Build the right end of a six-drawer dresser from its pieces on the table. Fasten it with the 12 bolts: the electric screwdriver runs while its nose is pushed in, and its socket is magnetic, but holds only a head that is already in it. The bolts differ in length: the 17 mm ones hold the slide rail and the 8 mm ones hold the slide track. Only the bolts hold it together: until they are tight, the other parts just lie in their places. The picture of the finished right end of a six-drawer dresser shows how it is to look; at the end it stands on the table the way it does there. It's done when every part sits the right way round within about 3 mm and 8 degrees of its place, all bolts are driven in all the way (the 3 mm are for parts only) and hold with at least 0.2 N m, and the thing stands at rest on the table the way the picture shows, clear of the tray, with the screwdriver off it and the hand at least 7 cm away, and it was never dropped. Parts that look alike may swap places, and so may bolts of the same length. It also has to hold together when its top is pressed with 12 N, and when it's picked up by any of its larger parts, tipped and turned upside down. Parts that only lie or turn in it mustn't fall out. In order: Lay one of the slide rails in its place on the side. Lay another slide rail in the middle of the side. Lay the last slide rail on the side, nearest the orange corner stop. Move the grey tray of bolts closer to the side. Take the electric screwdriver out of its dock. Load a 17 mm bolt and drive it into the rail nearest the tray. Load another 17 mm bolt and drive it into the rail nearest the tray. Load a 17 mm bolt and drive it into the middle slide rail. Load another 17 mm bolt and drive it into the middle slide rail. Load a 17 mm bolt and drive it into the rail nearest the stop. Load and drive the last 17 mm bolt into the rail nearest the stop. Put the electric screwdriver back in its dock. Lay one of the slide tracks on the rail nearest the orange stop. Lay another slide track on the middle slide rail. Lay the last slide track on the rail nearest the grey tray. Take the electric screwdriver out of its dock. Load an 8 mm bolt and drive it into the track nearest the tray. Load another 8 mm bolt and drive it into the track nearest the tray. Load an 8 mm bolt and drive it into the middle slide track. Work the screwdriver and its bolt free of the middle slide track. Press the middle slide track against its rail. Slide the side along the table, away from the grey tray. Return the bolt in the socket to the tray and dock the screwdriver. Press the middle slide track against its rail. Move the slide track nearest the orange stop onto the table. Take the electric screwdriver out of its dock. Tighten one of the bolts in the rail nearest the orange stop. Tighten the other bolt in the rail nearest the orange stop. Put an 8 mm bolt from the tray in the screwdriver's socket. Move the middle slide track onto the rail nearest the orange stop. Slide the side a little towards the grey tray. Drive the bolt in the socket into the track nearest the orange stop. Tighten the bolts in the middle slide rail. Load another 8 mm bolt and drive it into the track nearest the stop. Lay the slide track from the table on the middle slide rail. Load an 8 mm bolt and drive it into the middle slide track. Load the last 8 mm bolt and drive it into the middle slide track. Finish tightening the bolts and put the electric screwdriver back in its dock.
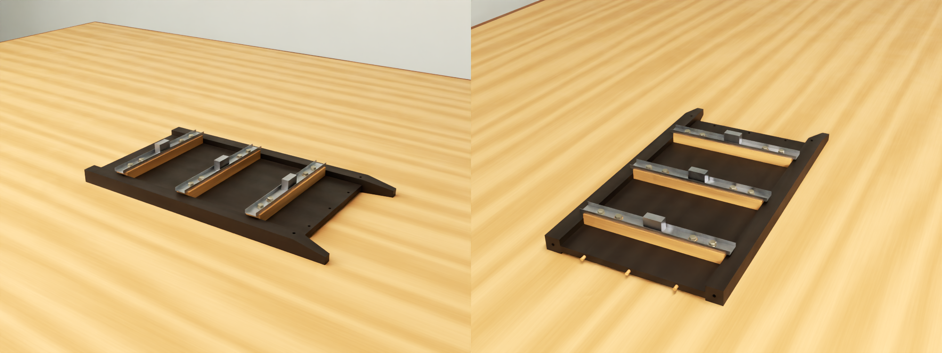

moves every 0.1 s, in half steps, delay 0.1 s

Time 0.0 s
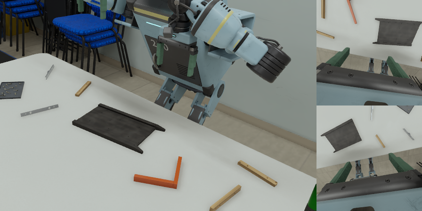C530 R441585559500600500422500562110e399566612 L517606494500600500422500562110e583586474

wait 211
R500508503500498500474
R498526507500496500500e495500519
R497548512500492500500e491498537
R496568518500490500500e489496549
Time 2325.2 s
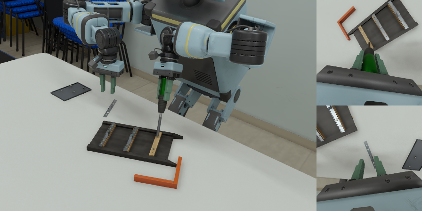C530 R459653535500600501405500531030e416595599 L511641505491588454446534577031e565576473

L502480499504500499500
L488476494510500497500
L469478493518500496500
L447478491531500494500
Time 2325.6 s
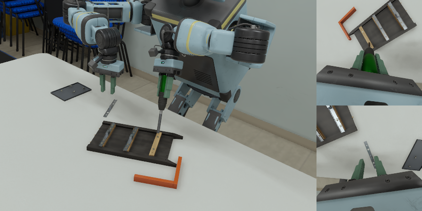C530 R459653536500600501405500531030e416595599 L510637505492590457447532578031e567574473

L428472486541500493500e492510499
L418466483545500493500
L419466485544500491500
L440490489533500494500
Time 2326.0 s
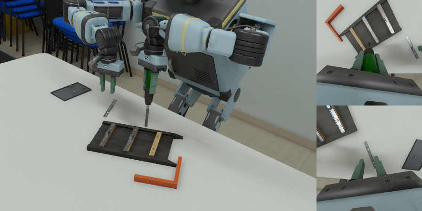C530 R459652535500600500405500531030e416594599 L496631502497599484448512584031e565576473

L468516492516500498500
L491524495504500499500
L499512498
hold
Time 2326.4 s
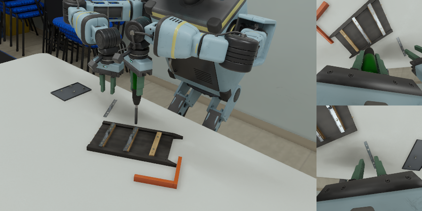C530 R459653535500600501405500531030e416594599 L488633500501600500448500585031e560581474

hold
hold
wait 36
L501504504
L503510508
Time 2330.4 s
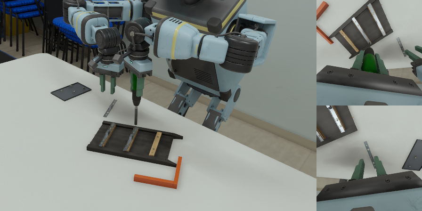C530 R459653535500600501405500531030e416594599 L488633500501600500448501585031e560581474

L504512505
L501512502
L501510502
L501506502
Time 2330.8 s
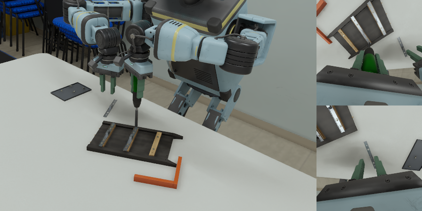C530 R459653536500600501405500531030e416594599 L488636501501600500448501585031e560583473

L502502499
hold
hold
hold
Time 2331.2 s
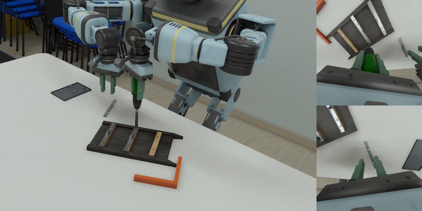C530 R459653535500600501405500531030e416594599 L488637501501600500448501585031e560583473

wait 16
L500500500
L500504500
L500506500
L498504501
hold
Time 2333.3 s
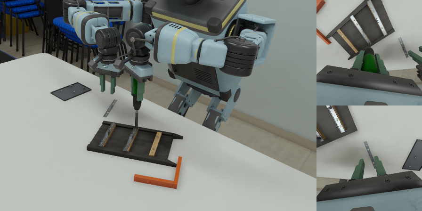C530 R459653535500600501405500531030e416594599 L488638501501600500448501585031e560584473

L500500500
hold
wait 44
L498498501
L496498501
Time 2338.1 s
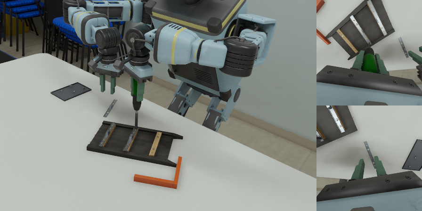C530 R459653535500600501405500531030e416594599 L488638501501600500448501585031e560584473

L496498501
hold
L500498500501500502500
hold
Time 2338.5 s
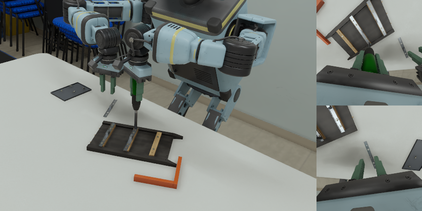C530 R459653535500600501405500531030e416594599 L488638501501600500448501585031e559584473

hold
hold
hold
hold
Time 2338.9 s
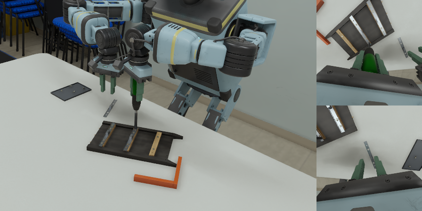C530 R459653535500600501405500531030e416594599 L488638501501600500448500585031e559584473

hold
hold
hold
hold
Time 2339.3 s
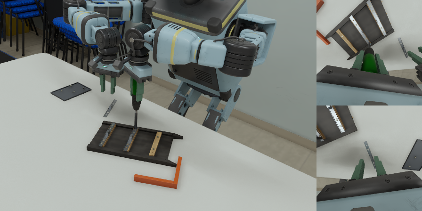C530 R459653535500600501405500531030e416594599 L488638501501600500448500585031e559584473

hold
hold
hold
hold
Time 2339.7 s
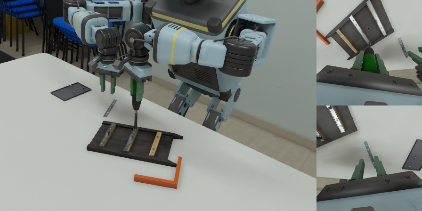C530 R459653535500600501405500531030e416594599 L488638501501600500448500585031e559584473

hold
hold
hold
hold
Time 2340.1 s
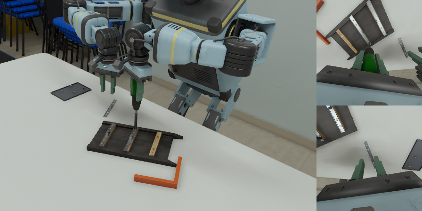C530 R459653535500600501405500531030e416594599 L488638501501600500448500585031e559584473

hold
hold
hold
hold
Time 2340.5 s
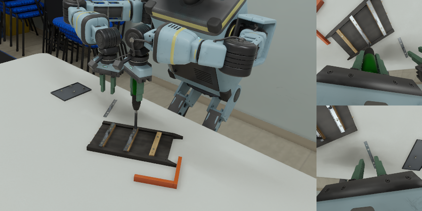C530 R459653535500600501405500531030e416594599 L488638501501600500448500585031e559584473

hold
hold
hold
hold
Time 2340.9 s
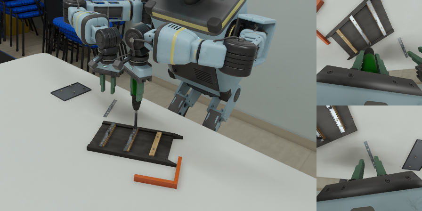C530 R459653535500600501405500531030e416594599 L488638501501600500448500585031e559584473

hold
hold
hold
hold
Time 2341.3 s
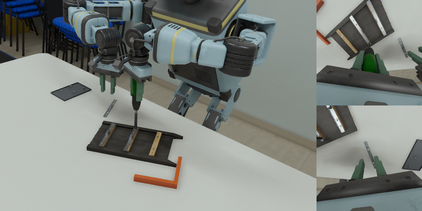C530 R459653535500600501405500531030e416594599 L488638501501600500448500585031e559584473

hold
hold
hold
hold
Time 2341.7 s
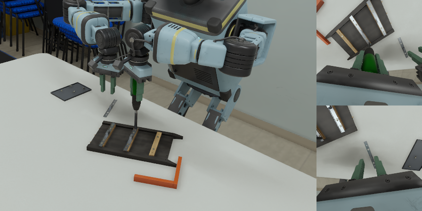C530 R459653535500600501405500531030e416594599 L488638501501600500448500585031e559584473

hold
hold
hold
hold
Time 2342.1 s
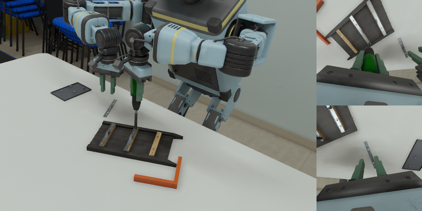C530 R459653535500600501405500531030e416594599 L488638501501600500448500585031e559584473

hold
hold
hold
hold
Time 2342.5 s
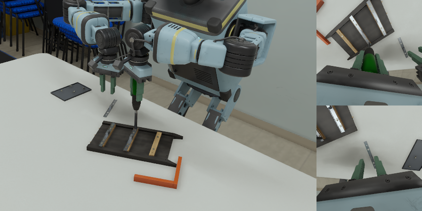C530 R459653535500600501405500531030e416594599 L488638501501600500448500585031e559584473

hold
hold
hold
hold
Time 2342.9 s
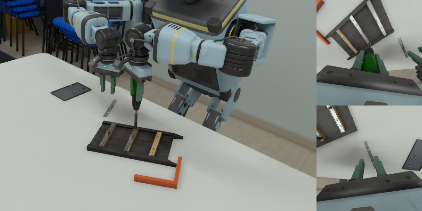C530 R459653535500600501405500531030e416594599 L488638501501600500448500585031e559584473

hold
hold
L498498501
hold
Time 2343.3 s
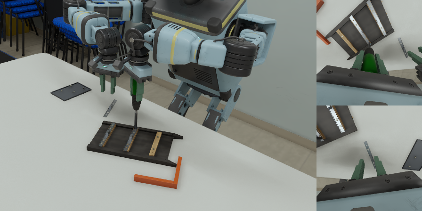C530 R459653535500600501405500531030e416594599 L488638501501600500448500585031e559584473

hold
L497498500
Le500494500
hold
